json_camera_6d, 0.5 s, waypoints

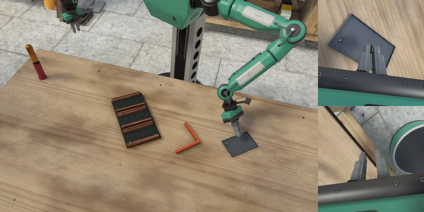R -499 -460 1625, -1 64 77, 68 -57 47, 18. L 378 128 1277, 34 93 12, -69 33 -65, 6. Base. Camera 1122, 0 -64 -77
{"right": {"position": [-0.499, -0.460, 1.625], "rotation": [-0.737, -0.526, 0.425, 0.676, -0.566, 0.472], "gripper": 0.018}, "left": {"position": [0.378, 0.128, 1.277], "rotation": [0.643, -0.138, -0.754, -0.688, 0.328, -0.647], "gripper": 0.006}, "base": [0.000, 0.000, 0.000]}

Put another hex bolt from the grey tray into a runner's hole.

{"right": {"position": [-0.498, -0.460, 1.625], "rotation": [-0.737, -0.526, 0.425, 0.676, -0.566, 0.472], "gripper": 0.018}, "left": {"position": [0.275, 0.096, 1.281], "rotation": [0.943, -0.202, -0.264, -0.216, 0.228, -0.949], "gripper": 0.003}, "base": [0.000, 0.000, 0.000]}
